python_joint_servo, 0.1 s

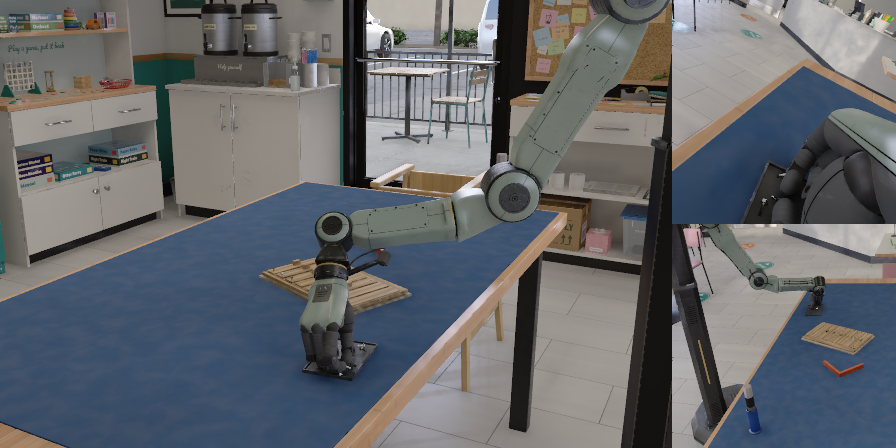R joints 10 22 60 43 -81 -72, 595 69 1, -18 17 -97, 50 86 6, 0, tips 22 44 128, 24 70 130, 8 53 89, -13 49 80. Torso joints 706. Base. Camera 757 1294 637, -12 -95 -28, -99 12 -1
arm.servo_j([0.167, 0.376, 1.053, 0.751, -1.412, -1.253])
arm.gripper.move(0.000)
arm.move_thumb(0.022, 0.044, 0.128)
arm.move_index(0.024, 0.070, 0.130)
arm.move_middle(0.008, 0.053, 0.089)
arm.move_ring(-0.013, 0.049, 0.080)
torso.move(0.706)
base.move(0.000, 0.000, 0.000)

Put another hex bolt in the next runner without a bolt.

arm.servo_j([0.166, 0.374, 1.057, 0.751, -1.414, -1.252])
arm.move_thumb(0.022, 0.043, 0.129)
